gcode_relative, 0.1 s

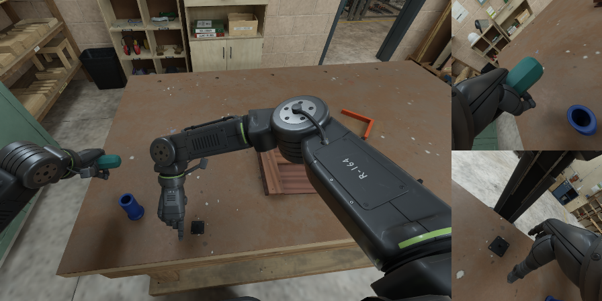R 363 81 57, -1 0 -100, -100 9 1, 60, tips 13 -10 103, 13 87 104, 5 37 62, -8 34 56, -18 33 50. L 490 278 125, 0 -9 -100, -99 12 -1, 0, tips 13 -37 98, 18 -21 93, 5 -35 65, -8 -31 63, -19 -31 61. Base. Camera 132 -7 595, 65 -8 -76, -12 -99 0

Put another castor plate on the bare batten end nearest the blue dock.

T1 G91 G1 X-0.2 Y-2.0 Z-0.7 A-0.1 B0.0 C-1.6 S52.7
T1 M100 (thumb) 0.9 5.3 0.8
T1 M100 (index) 0.0 -6.1 1.1
